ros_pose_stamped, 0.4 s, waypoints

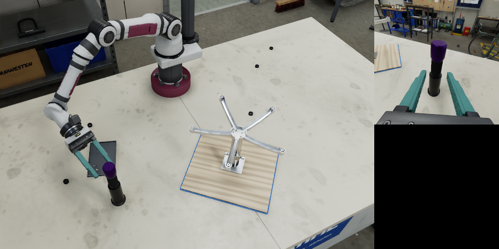R 397 -397 134, 88 30 -38, 32 -95 0, 47. Camera 1041 -421 1014, -59 28 -75, 43 90 0
pose: {position: {x: 0.3973, y: -0.3972, z: 0.1344}, orientation: {x: -0.819, y: -0.134, z: -0.551, w: 0.090}}
gripper: {position: 0.0473}

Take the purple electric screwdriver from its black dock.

pose: {position: {x: 0.4027, y: -0.3953, z: 0.1324}, orientation: {x: -0.819, y: -0.132, z: -0.552, w: 0.089}}
